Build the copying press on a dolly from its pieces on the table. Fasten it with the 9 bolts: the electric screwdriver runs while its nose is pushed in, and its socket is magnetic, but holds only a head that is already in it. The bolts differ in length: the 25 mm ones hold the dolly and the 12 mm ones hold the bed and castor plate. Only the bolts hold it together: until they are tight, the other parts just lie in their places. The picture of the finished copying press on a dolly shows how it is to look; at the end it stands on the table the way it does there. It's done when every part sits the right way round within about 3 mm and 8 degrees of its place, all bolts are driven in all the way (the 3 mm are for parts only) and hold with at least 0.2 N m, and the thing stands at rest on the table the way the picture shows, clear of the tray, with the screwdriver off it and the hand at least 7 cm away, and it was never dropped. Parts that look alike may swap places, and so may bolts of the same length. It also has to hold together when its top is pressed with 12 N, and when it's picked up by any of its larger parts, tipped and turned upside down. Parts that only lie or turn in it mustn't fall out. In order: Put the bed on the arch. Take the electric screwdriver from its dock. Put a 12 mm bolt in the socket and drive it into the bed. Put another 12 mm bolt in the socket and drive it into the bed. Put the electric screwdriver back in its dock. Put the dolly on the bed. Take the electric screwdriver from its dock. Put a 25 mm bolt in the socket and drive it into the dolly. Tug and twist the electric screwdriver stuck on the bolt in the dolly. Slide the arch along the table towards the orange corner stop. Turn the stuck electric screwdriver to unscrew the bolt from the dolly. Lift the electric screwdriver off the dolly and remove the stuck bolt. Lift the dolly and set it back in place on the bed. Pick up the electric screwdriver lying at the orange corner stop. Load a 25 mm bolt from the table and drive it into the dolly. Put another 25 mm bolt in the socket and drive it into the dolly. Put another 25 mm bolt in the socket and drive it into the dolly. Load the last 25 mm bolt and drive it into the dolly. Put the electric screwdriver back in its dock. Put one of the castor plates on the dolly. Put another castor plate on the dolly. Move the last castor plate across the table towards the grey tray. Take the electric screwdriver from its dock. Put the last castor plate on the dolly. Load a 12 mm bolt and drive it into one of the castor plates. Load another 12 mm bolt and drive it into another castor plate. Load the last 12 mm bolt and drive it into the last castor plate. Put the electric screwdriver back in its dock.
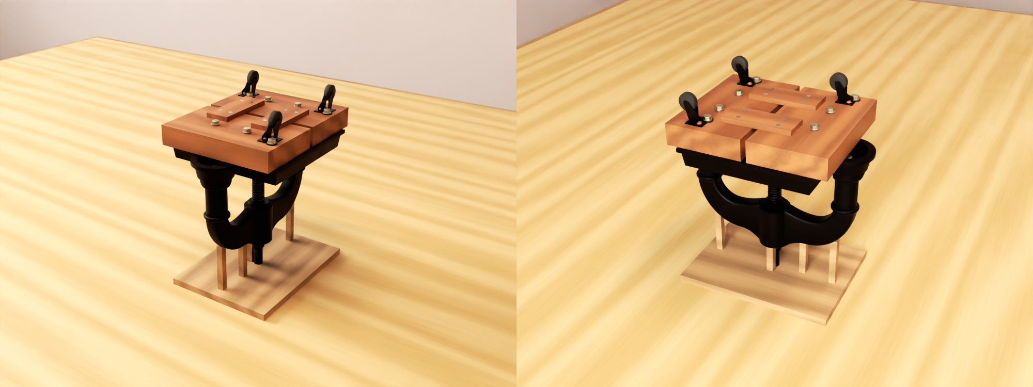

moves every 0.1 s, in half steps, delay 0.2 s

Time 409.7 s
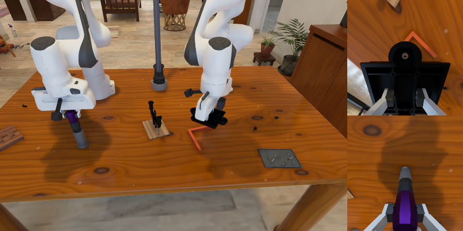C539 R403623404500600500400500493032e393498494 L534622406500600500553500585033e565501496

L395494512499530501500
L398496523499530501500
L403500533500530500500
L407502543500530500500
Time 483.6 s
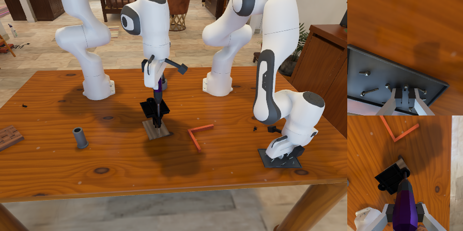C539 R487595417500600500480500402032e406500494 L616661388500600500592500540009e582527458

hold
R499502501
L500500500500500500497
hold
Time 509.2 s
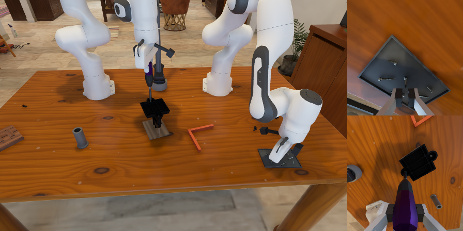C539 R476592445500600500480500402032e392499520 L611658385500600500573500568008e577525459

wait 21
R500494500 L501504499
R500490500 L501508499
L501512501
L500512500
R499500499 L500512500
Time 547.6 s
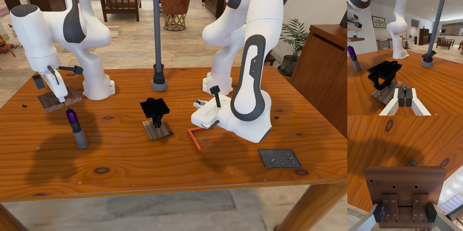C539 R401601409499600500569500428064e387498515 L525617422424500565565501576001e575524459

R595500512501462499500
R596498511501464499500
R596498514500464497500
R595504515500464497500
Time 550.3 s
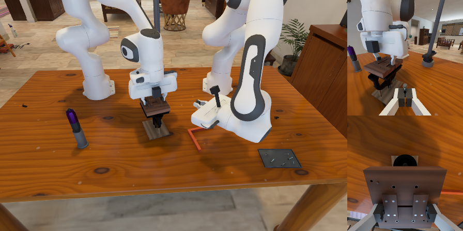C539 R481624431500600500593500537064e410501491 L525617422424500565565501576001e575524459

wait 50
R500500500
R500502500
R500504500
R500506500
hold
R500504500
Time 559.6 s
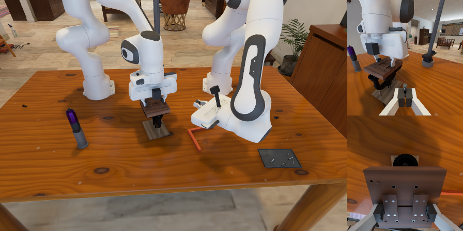C539 R481625431500600500593500537064e411502490 L525617422424500565565501576001e575524459

hold
hold
hold
hold
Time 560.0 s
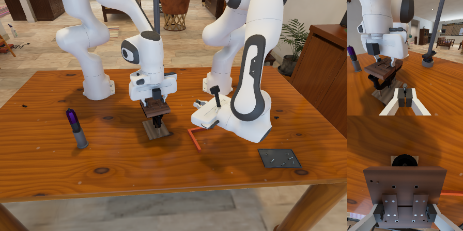C539 R481626431500600500593500537064e411502490 L525617422424500565565501576001e575524459

hold
hold
hold
hold
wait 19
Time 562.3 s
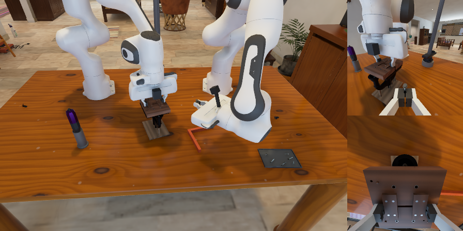C539 R481626431500600500593500537064e411502490 L525617422424500565565501576001e575524459

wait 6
R500498500
R499496501
hold
hold
R499502499
hold
R499502499
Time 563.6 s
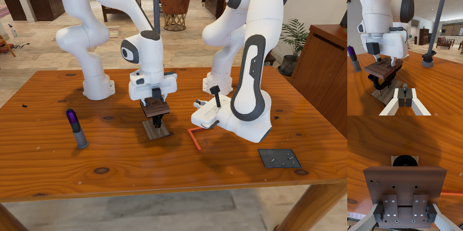C539 R481625431500600500593500537064e410502490 L525617422424500565565501576001e575524459

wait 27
R500498500
R501496501
hold
hold
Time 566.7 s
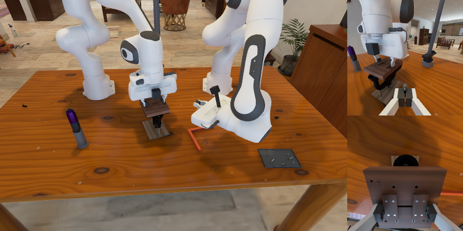C539 R481626431500600500593500537064e411502490 L525617422424500565565501576001e575524459

R501502499
hold
R500502500
hold
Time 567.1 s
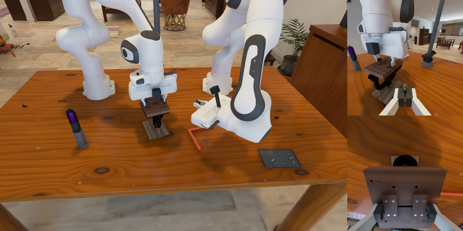C539 R481625431500600500593500537064e411502490 L525617422424500565565501576001e575524459

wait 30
R500500500500500500514
R500500500500500500511
hold
hold
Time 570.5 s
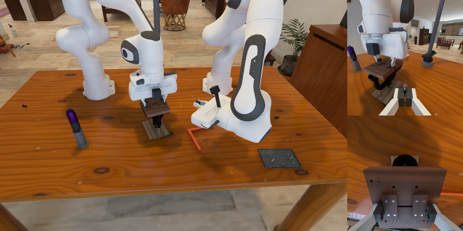C539 R481626431500600500593500537064e411502490 L525617422424500565565501576001e575524459

hold
hold
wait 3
R499496501
R497490500500502500500
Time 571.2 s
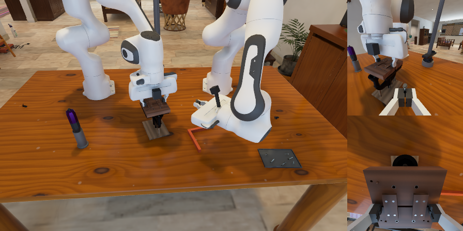C539 R481626431500600500593500537075e411502490 L525617422424500565565501576001e575524459

R494480497500506500500
R489470494500510500491
R477462492500516500500
R465456487500522500500
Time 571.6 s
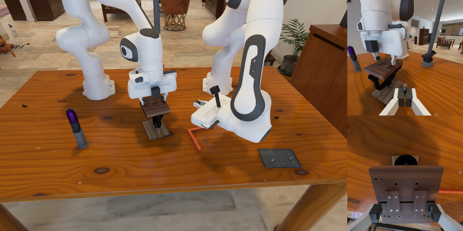C539 R480623431500600500594500534075e409501491 L525617422424500565565501576001e575524459

R449458483500528500491
R436462479500532500500
R428468476500536500492
R428470476501536501500
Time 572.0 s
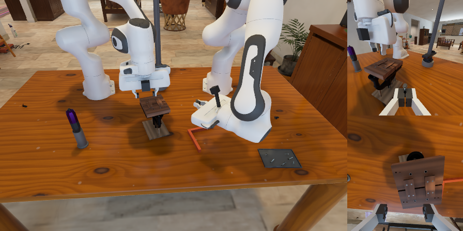C539 R471614428500600499599500516057e403499498 L525617422424500565565501576001e575524459

R426474475501536501500
R425476474501534501500
R423478472500534500500
R425482474500536500500
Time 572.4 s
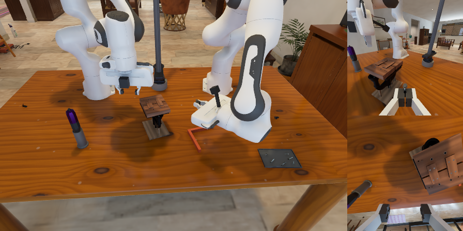C539 R453607422500600500599500486049e394498507 L525617422424500565565501576001e575524459

R428484474500536500500
R428486471501534501500
R423486469501534501500
R421490469500536500500
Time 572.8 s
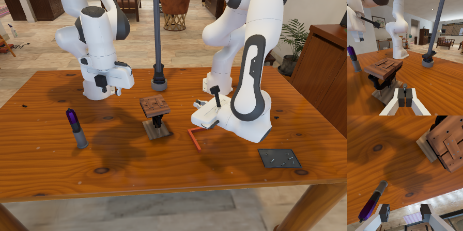C539 R439603417501600500593499463049e390498510 L525617422424500565565501576001e575524459

R421492469500536500500
R421496472499536501500
R422502474499534501500
R426510475500534500500
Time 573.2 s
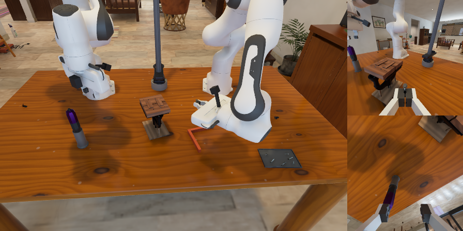C539 R422602410501600500580499440049e389498512 L525617422424500565565501576001e575524459

R435520478501532501500
R445524482500526503500
R462528487499520501500
R477528492500514500500
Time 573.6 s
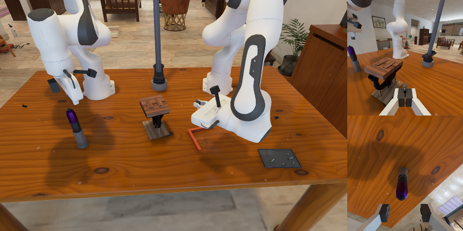C539 R407604405500600500562500422049e389498510 L525617422424500565565501576001e575524459

R490522496500506500500
R496512499499502501500
R500506500
hold
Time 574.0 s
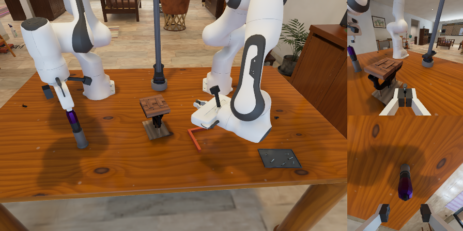C539 R403609404500600500555500417049e389498505 L525617422424500565565501576001e575524459

hold
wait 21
R500504500
R500512500
R500524500
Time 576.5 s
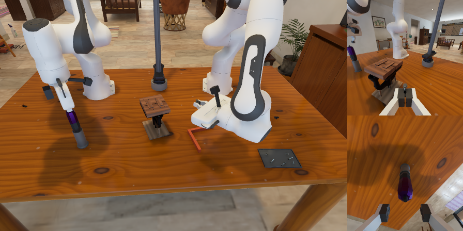C539 R403610404500600500555500417049e389498505 L525617422424500565565501576001e575524459

R501534501
R503542500
R501544499
R501538499
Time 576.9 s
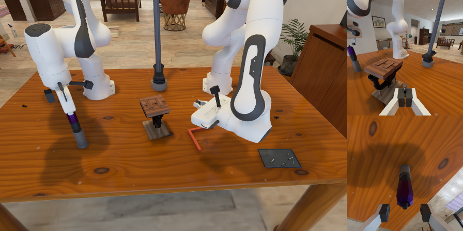C539 R403614404500600500555500417049e390498501 L525617422424501565565501576001e575524459

R500524500
R500512500
hold
hold
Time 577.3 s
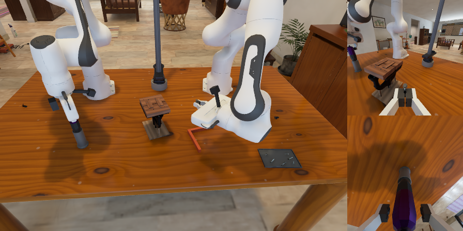C539 R403622404500600500555500417049e392498495 L525617422424501565565501576001e575524459

R500500500500500500491
hold
hold
R500500500500500500491
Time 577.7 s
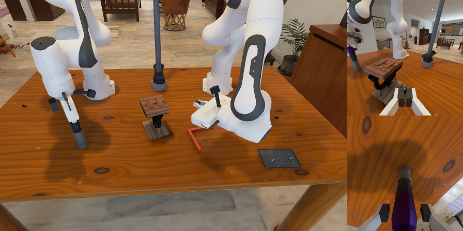C539 R403623404500600500555500417049e392499494 L525617422424500565565501576001e575524459

hold
R501500501500500500491
hold
R500500500500500500491
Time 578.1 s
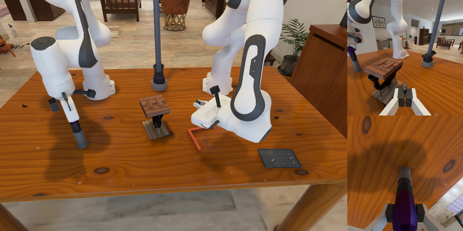C539 R403623404500600500555500417032e392499494 L525617422424500565565501576001e575524459

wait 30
R500498500
R500494500
R500486500
R500472500
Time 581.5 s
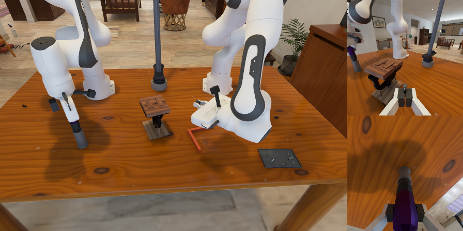C539 R403623404500600500555500417032e392499494 L525617422424500565565501576001e575524459

R501454499
R500438500
R499428501
R503420500501502499500
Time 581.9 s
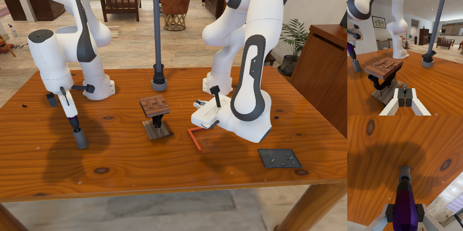C539 R403616404500600500555500417032e391498499 L525617422424500565565501576001e575524459

R511418500501504499500
R527418501500506500500
R542426505500508500500
R561434507500512500500
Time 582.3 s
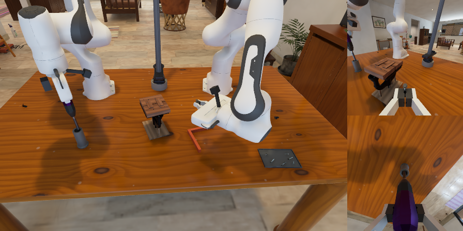C539 R405599404500600500553500415032e388498510 L525617422424500565565501576001e575524459

R574444508500516500500
R586450509500516500500
R592456512500516500500
R596462514499516499500
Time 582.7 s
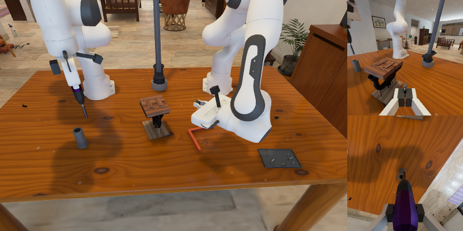C539 R421585406500600500543500410032e389498516 L525617422424500565565501576001e575524459

R596466514499516499500
R596468514500514500500
R596470516500516500500
R598472515500516500500
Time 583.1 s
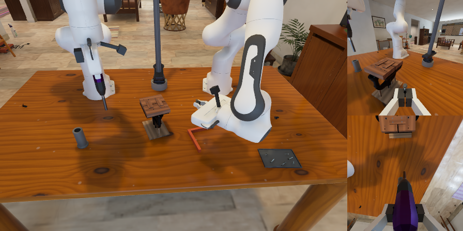C539 R439578408499600499532499405032e391498516 L525617422424500565565501576001e575524459

R598472512499516499500
R596474514500516497500
R598474515499516499500
R598474512500516500500
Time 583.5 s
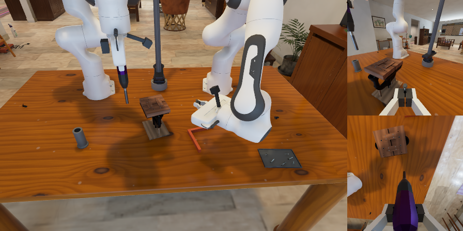C539 R460573412499600499520499402032e395498511 L525617422424501565565501576001e575524459

R598476512500516500500
R598480515499516499500
R598482518499516499500
R601484518500516500500
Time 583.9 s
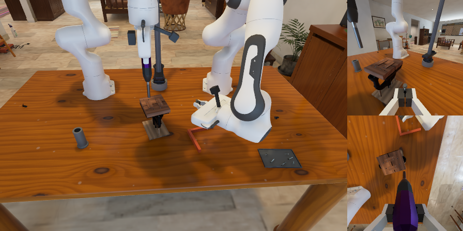C539 R484567415499600498505498400032e402498502 L525617422424501565565501576001e575524459

R602486516500516500500
R600488515500516497500
R596492514500514497500
R589504512499514499500
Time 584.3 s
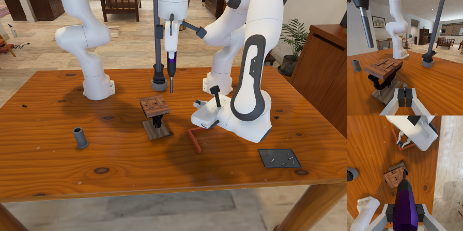C539 R503564418498600498494498400032e408500494 L525617422424501565565501576001e575524459

R578514509500514500500
R561518507500510500500
R542518503499506499500
R524516504500504497500
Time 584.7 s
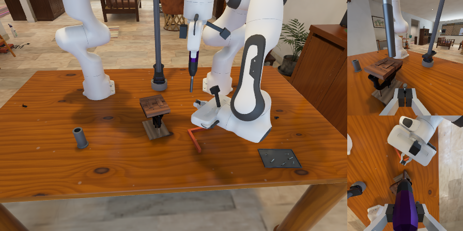C539 R522566420498600498482498402032e419507482 L525617422424501565565501576001e575524459

R510510501
hold
R500500500
hold
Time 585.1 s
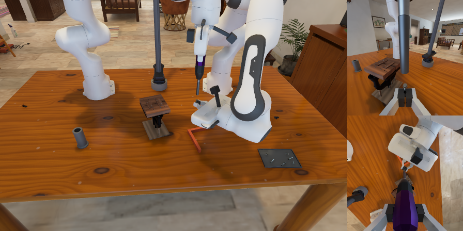C539 R526569421499600498480498402032e421508480 L525617422424500565565501576001e575524459

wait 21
L500500500500500500509
hold
hold
hold
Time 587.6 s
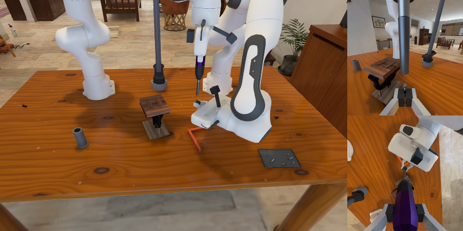C539 R526569421499600498480498402032e421508480 L525617422424500565565501576002e575524459

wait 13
R499500501
R499504501
R500508500
R500514500
R500518500
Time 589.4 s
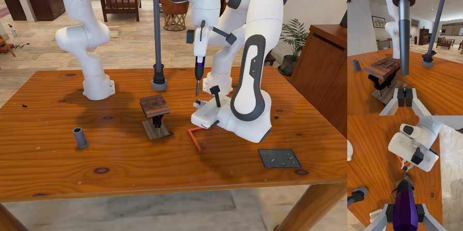C539 R525570421499600498480498402032e421508480 L525617422424500565565501576002e575524459

R500518500
R500514500 L500498500
R500512500
R500508500
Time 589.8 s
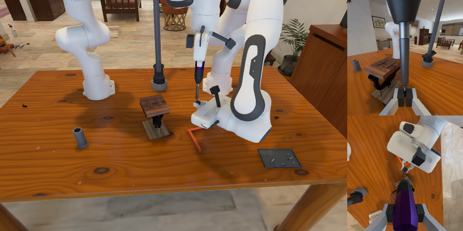C539 R525574421499600498480498402032e421508480 L525617422424500565565501576002e575524459

R500510500
R500512500
R499514501 L500498500500500500509
R499512501
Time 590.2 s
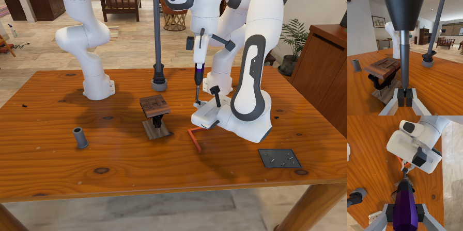C539 R525575421499600498480498402032e421508480 L525617422424501565565500576003e575524459

R499510501
hold
R500508500499500501500
R500504500
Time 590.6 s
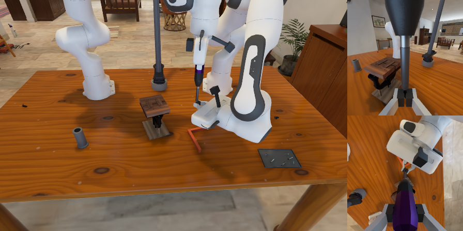C539 R525577421500600499480499402032e421508480 L525618422424501565565500576003e575524459

R499498499 L500496500501500501500
R499496499
R500498497 L500498500
hold
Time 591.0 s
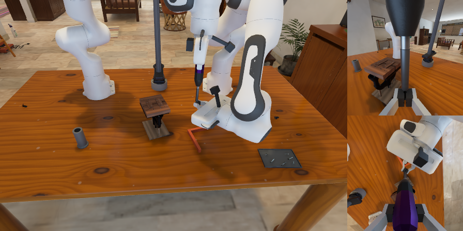C539 R526576421499600498480498402032e421508480 L525617421424500565565500576002e575525459

hold
hold
hold
hold
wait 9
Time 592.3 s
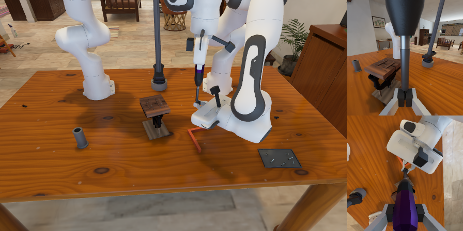C539 R526576421499600499480499402032e421508480 L525617421424500565565500576002e575525459

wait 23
L499500501500500500515
R499498499 L499500501500500500513
hold
R500496500
hold
hold
L501500499
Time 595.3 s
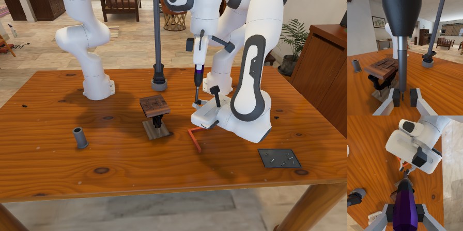C539 R525576421499600498480498402032e421508480 L525617422424500565565500576015e575525459

R500494500 L504502496
R496490501 L510504493
R490480501 L518508487500500497500
R479470502 L528510480500500492493
